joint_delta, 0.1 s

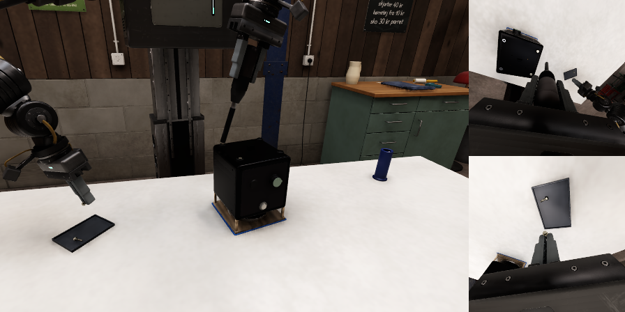R joints 51 62 -90 108 -48 -14 -3, 371 -330 92, 3 31 -95, -79 -58 -22, 3. L joints 102 15 -97 105 -67 11 11, 482 18 380, -2 -28 -96, 15 -95 28, 35. Torso joints 876. Base. Camera 1010 -241 447, -83 38 -40, 41 91 2

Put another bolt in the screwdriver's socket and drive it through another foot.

R533504499548482510298497 L437574533570592459425465 B500500500
